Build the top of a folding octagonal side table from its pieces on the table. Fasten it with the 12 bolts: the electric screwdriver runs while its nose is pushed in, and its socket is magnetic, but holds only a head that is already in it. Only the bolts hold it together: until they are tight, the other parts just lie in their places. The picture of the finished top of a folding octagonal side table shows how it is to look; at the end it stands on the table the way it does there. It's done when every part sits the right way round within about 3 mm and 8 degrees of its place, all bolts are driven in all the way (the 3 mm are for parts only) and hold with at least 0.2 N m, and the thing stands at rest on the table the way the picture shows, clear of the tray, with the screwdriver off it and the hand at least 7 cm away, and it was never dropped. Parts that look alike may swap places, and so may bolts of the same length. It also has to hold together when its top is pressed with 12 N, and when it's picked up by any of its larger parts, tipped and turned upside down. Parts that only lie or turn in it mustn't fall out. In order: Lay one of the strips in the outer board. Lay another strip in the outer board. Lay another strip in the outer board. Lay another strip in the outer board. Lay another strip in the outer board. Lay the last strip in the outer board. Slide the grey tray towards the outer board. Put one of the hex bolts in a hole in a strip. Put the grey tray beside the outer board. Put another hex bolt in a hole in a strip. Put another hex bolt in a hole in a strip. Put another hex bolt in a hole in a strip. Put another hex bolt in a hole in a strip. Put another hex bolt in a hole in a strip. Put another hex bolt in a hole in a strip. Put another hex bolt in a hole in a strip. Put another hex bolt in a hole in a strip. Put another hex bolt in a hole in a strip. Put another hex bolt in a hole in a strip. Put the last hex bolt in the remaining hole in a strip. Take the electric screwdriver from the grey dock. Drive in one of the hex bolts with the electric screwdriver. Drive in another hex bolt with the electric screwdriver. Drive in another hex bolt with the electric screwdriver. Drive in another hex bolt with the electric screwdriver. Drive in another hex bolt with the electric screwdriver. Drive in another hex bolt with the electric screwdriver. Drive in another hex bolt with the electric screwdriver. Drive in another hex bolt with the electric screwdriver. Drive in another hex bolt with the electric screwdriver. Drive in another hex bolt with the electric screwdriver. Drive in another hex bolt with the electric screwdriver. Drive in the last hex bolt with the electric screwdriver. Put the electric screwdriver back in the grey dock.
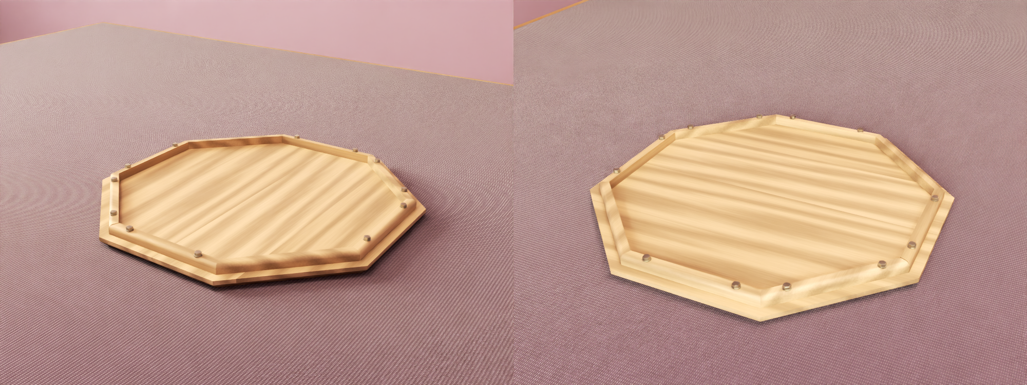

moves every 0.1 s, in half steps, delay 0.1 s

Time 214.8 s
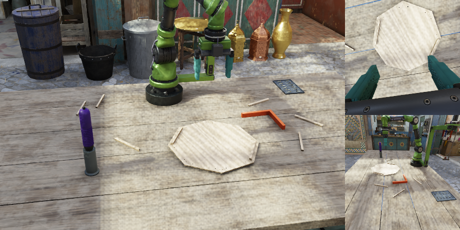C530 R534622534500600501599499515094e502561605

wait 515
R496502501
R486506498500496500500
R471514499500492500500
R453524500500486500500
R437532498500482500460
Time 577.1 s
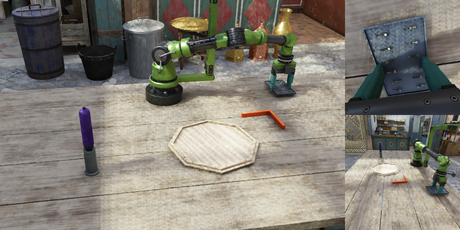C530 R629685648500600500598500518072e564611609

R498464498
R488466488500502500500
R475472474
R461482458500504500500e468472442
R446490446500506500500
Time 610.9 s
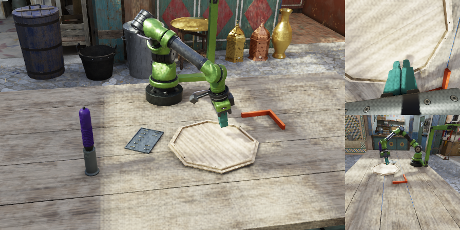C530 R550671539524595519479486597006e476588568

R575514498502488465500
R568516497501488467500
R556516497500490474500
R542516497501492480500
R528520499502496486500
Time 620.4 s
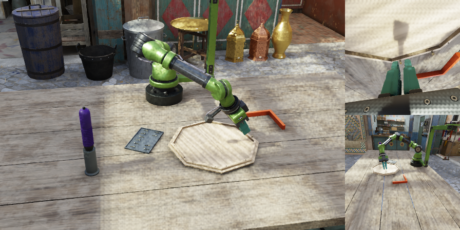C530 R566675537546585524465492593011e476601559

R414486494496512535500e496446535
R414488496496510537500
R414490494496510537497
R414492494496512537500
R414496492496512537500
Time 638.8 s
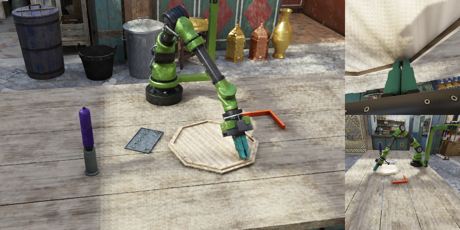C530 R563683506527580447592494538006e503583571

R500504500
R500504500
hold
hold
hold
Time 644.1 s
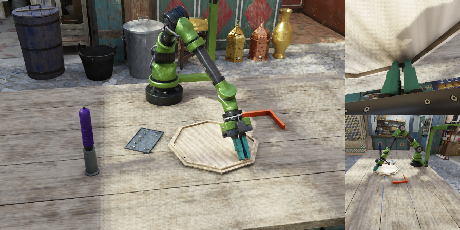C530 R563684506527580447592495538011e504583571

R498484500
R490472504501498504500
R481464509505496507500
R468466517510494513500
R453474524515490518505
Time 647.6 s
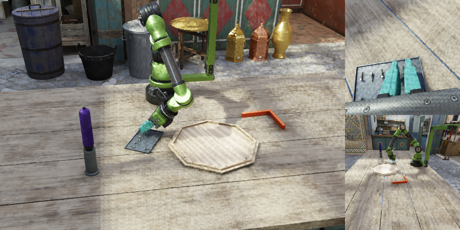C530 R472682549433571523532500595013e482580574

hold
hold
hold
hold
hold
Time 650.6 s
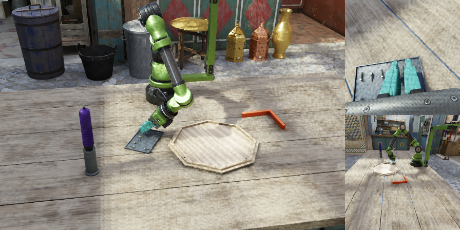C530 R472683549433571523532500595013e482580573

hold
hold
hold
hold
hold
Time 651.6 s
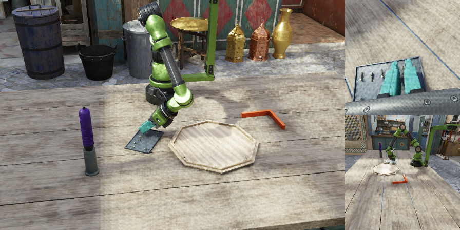C530 R472683549433571523532500595013e482580573

hold
hold
hold
hold
hold
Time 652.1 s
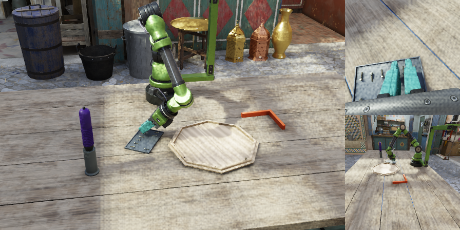C530 R472683549433571523533500595013e482580573

hold
hold
hold
R500502500
R500506500
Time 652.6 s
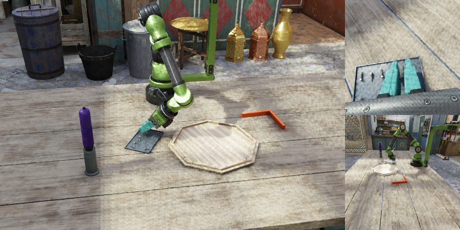C530 R472683549433571523533500595013e482580573

R500508500
R500506500
R500506500
R500506500
R502506498500502500500
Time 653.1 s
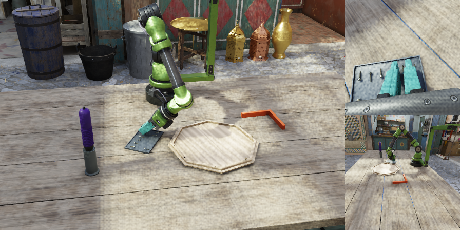C530 R472684549433571523533500595013e482581572

hold
R500502500
R498500502500500500487
hold
R500500500
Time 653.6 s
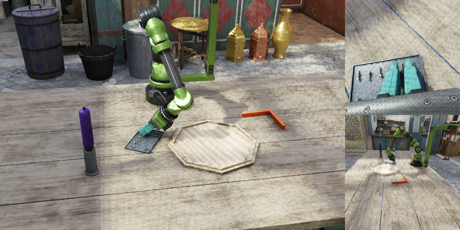C530 R473685549433571523533500594013e482582572

hold
hold
hold
hold
hold
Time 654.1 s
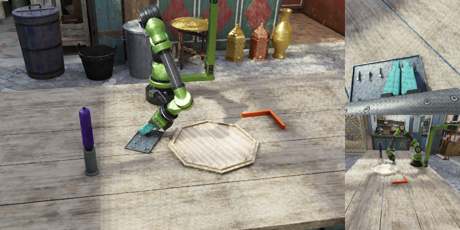C530 R473685549433571523533500594006e482582572

hold
hold
hold
hold
hold
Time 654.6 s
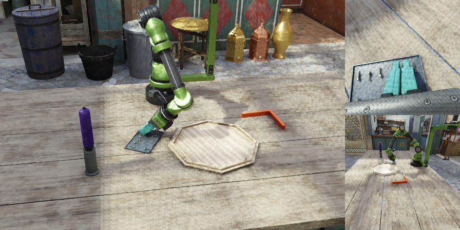C530 R473685549433571523533500594006e482582572

hold
hold
hold
hold
hold
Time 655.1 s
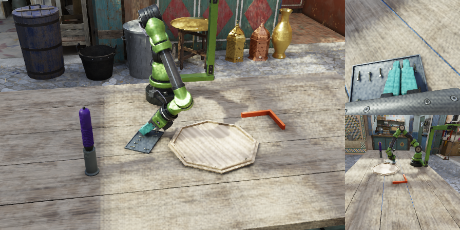C530 R473685549433571523533500594006e482582572

hold
hold
hold
R500496500
R500488500
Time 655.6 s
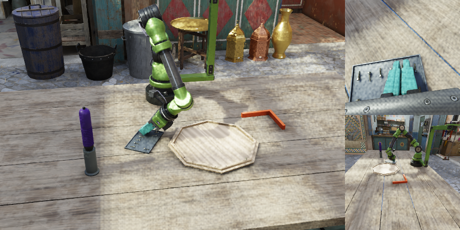C530 R473685549433571523533500594006e482582572

R504476497
R511464492497502496500
R522460484492506489500
R536466474487508482500e488478526
R549472466484510478500
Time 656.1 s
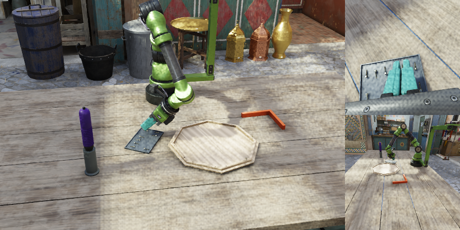C530 R475678548437574523535501594006e482577577

R556478458482512475500
R561482453479514471500
R563486453479514469500
R561488453479512469500
R559490454479512469500
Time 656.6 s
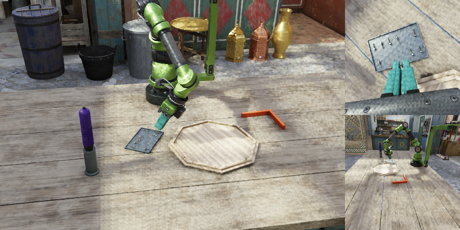C530 R490672536459590514547508588006e479574581

R560492456479514471500
R562494455479514471500e484506499
R562496455477512469500
R562496455477512469500
R562498457479514469500
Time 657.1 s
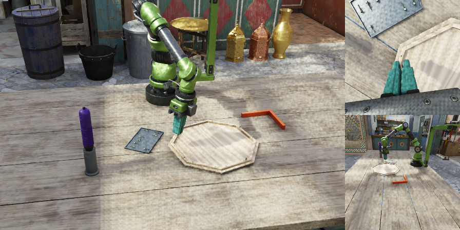C530 R507670524486599498560510580006e476575581

R563502455479514469500
R563506455479512471500
R564508457479512471500
R564510457479512469500
R562512457479512469500e497520480
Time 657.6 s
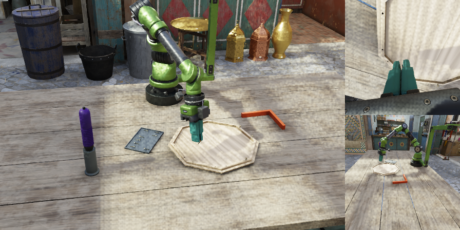C530 R524671512512597478571507570006e474578577

R560514458479512471500
R560516460479512473500
R553518465482510475500
R540518473485508480500
R527518479490506487500
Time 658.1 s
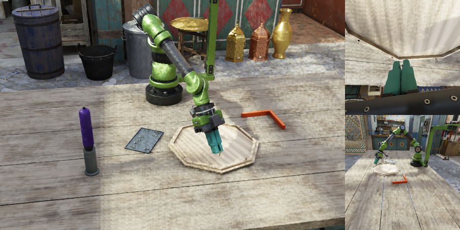C530 R540675500533585459580499560006e478582572

R518518487495504493500
R509520492497502496500
R504518497
R502514500
R500510500
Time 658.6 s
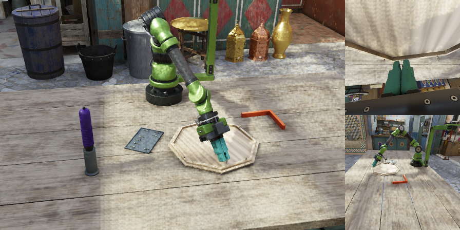C530 R545680497537580453582496558006e485584569

hold
hold
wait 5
R500500500500500498500
hold
hold
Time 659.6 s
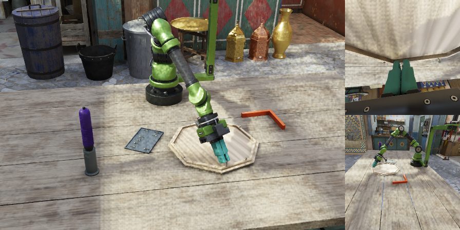C530 R545681497537580453582496558006e486584569

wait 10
R500502500
R500504500
R500504502
R500504502
hold
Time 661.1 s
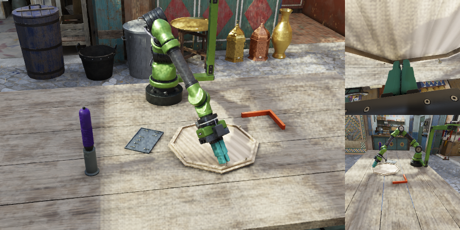C530 R545682497537580453582496558006e486584569

R502502500
hold
hold
hold
R498502502
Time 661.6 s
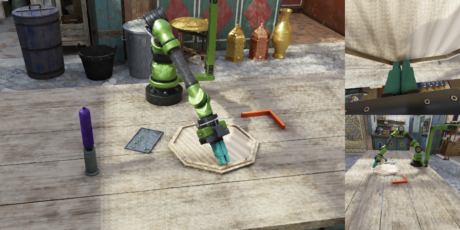C530 R545682497537580453582496558006e487584569

hold
hold
R500500498
hold
R502502500
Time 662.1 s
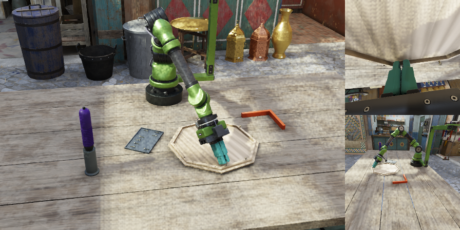C530 R545683497537580453581496558006e487584569

hold
R500502502
R500504502
R500506502
hold
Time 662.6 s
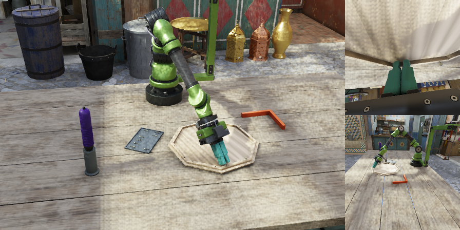C530 R545683497537580453582496558006e488584569

hold
hold
hold
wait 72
R500500500500500500515
R500500500500500500505
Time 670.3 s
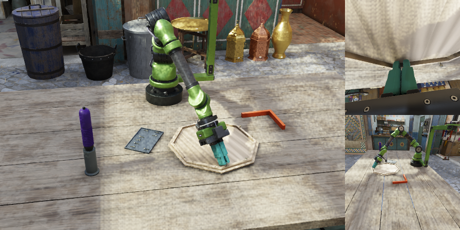C530 R545684497537580453582496558006e488584569

hold
hold
R500496500
R500488502
R496476503500500502500
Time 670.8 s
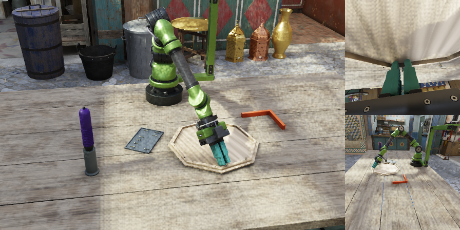C530 R545683497537580453582496558011e488584569

R488468504503498506500
R475466510506494511500
R461472519511492516500
R450480527514490522505
R442486532516488526500e462498514
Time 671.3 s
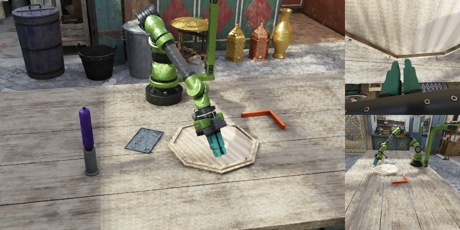C530 R540676500533585458580500560011e478582572

R439488534519486529500
R437490533521486529500
R437492533519486529505
R437492533519486529497
R435494533519486529500
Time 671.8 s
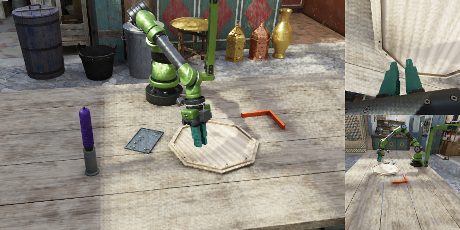C530 R524672509514596476570508571016e472580576

R433498533519486529500
R435500533519486531500
R437500533519486531500
R437500533519486529500
R439504534519486529500
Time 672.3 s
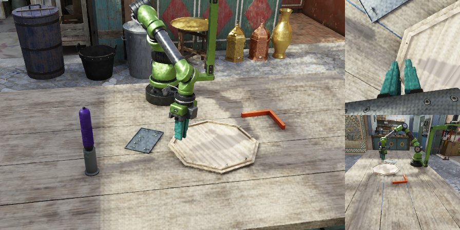C530 R506671519489599494557512581013e474577579

R439506534519486529500
R438508533519486529500e507502495
R440510530519486529500
R440512530519486529500
R440512528519486529500
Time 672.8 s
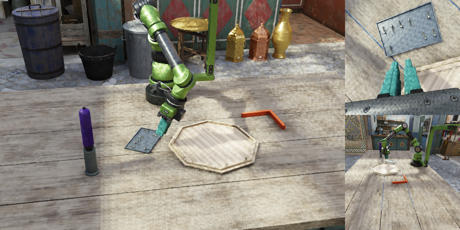C530 R489673528463592508543509590013e477576578

R440512528519486529500
R444512530517486530500
R452514526516488526500
R459516523513490520500
R468520517511492514500
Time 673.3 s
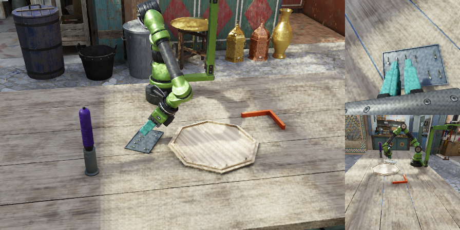C530 R474676535439577516529503596013e481578575

R478520512506494511500
R489520506
R496518501500500502500
R498514500e492512489
R500510500
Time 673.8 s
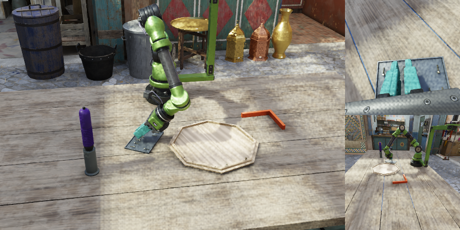C530 R469681538431571517525500597013e482582572

R500504500
hold
hold
hold
hold
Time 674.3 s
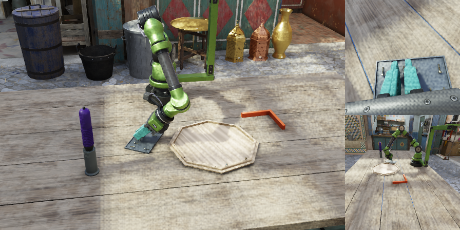C530 R468683538431571517525500597013e481583571

hold
hold
hold
hold
hold
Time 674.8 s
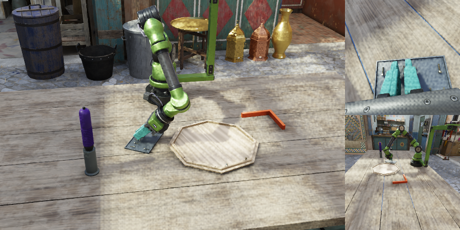C530 R468683538431571517525500597013e481583571

hold
hold
hold
hold
hold
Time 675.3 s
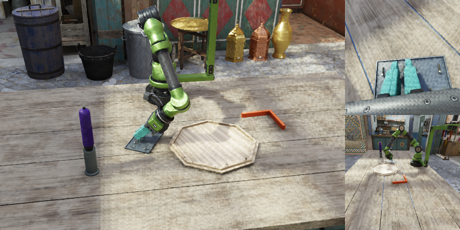C530 R468683538431571517525500597013e481583571

hold
hold
hold
hold
hold
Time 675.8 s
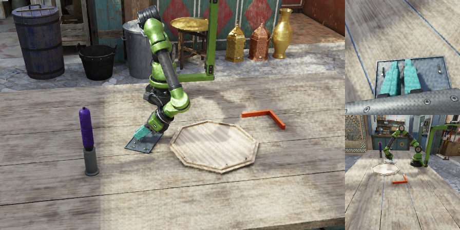C530 R468683538431571517525500597013e481583571

hold
hold
hold
hold
hold
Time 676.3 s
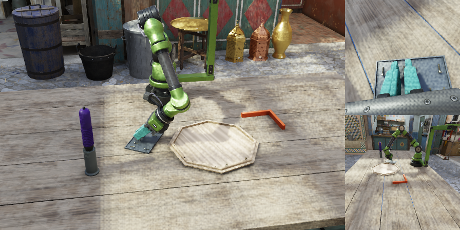C530 R468683538431571517525500597013e481583571

hold
hold
hold
hold
hold
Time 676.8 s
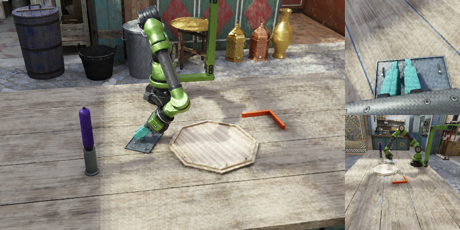C530 R468683538431571517525500597013e481583571

hold
hold
hold
hold
hold
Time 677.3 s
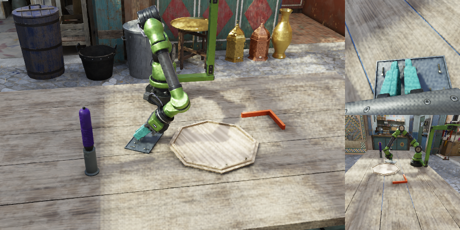C530 R468683538431571517525500597013e481583571

hold
hold
hold
hold
hold
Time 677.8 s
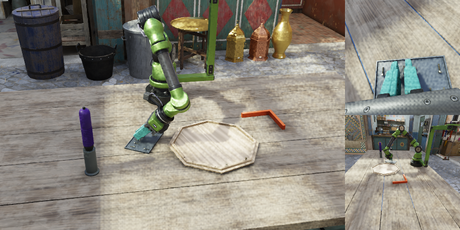C530 R468683538431571517525500597013e481583571

hold
hold
hold
hold
hold
